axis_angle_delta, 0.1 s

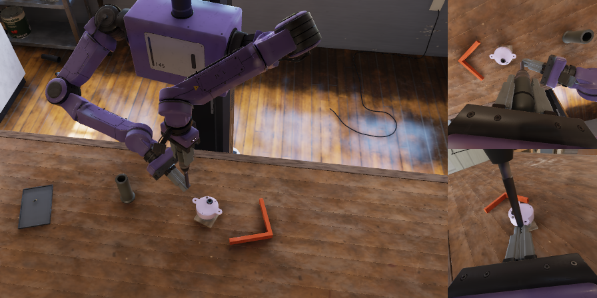R 441 141 841, 33 84 -43, 93 -36 0, 2. L 447 152 1009, 0 1 -100, -35 -94 -1, 31. Base. Camera 1067 488 1923, -58 -20 -79, -33 95 0

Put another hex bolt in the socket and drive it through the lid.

right position: 0.0 0.0 0.0; rotation: 0.66 -0.68 0.31 0.1; gripper: 0.1
left position: 0.0 0.0 0.1; rotation: -0.02 0.03 -1.00 12.2; gripper: 0.0
base: 0.0 0.0 0.0
